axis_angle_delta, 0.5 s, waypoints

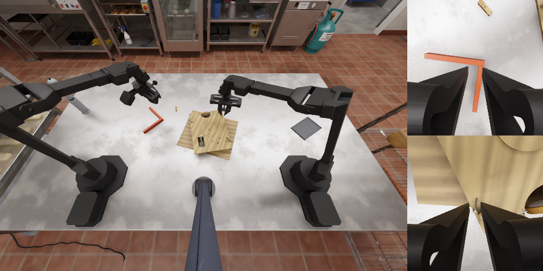R 382 -106 833, 0 0 -100, 18 98 0, 12. L 400 248 900, 13 -7 -99, -65 -76 -3, 15. Head 0 60. Camera -93 0 1412, 50 0 -87, 0 -100 0

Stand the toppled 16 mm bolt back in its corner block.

right position: 0.0 0.0 -0.8; rotation: -0.39 0.15 0.91 0.2
left position: -0.3 -0.9 0.4; rotation: -0.95 0.03 0.30 2.1; gripper: 1.5
